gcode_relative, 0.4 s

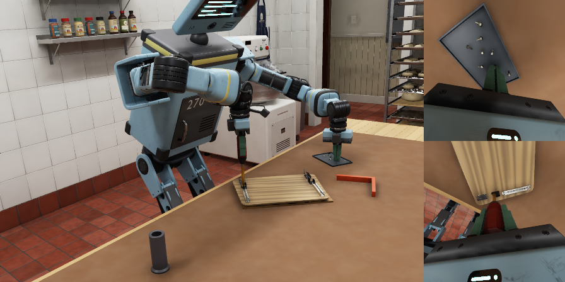R 364 -104 914, 0 1 -100, 69 -72 0, 30. L 509 353 775, 0 0 -100, 96 29 0, 2. Base. Camera 1174 -1157 1352, -64 71 -29, 75 65 -6

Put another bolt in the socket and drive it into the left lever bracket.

T1 G91 G1 X-0.4 Y-0.3 Z-2.8 A0.0 B0.0 C0.0 S0.4
T2 G91 G1 X0.0 Y0.0 Z0.0 A0.0 B0.0 C0.0 S0.0
